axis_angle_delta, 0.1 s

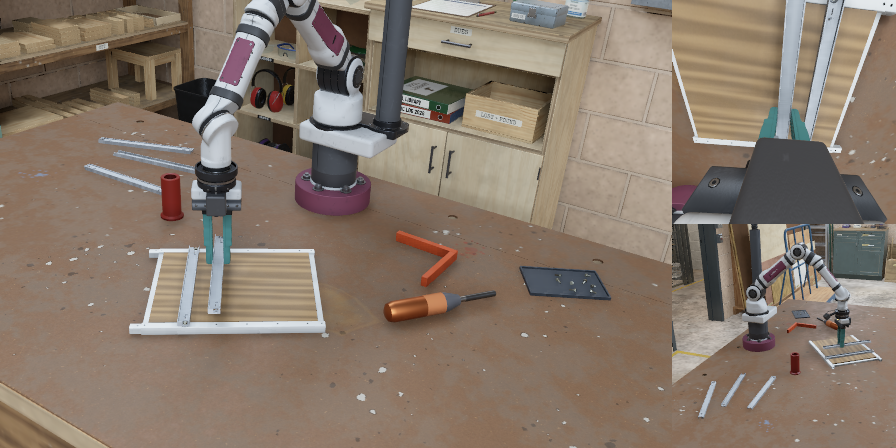R 426 27 56, 0 0 -100, 61 -79 0, 18. Camera 1260 738 690, -77 -44 -46, -52 85 6

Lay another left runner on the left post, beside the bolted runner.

position: 0.0 0.0 -0.1; gripper: 0.0
